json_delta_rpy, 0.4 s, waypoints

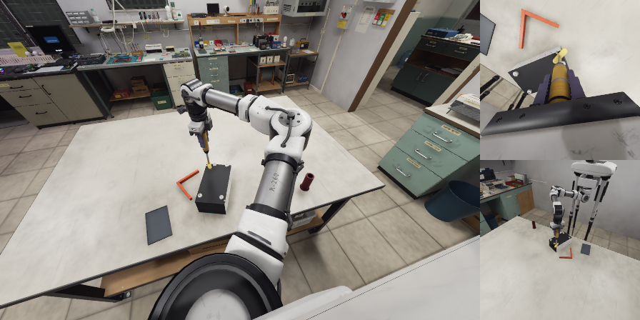R 816 -36 249, 0 -1 -100, 86 -51 0, 30. Base. Head -17 47. Camera 246 -23 713, 66 -20 -73, -29 -96 0

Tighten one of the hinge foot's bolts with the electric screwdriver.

{"arm": {"position": {"x": 0.9, "y": -0.4, "z": -6.8}, "rotation": {"roll": 0.2, "pitch": 0.0, "yaw": 0.0}, "grip": 0.01}, "base": {"forward": -0.1, "left": 0.1, "turn_left": 0.0}, "head": {"pan": 0.1, "tilt": 0.0}}
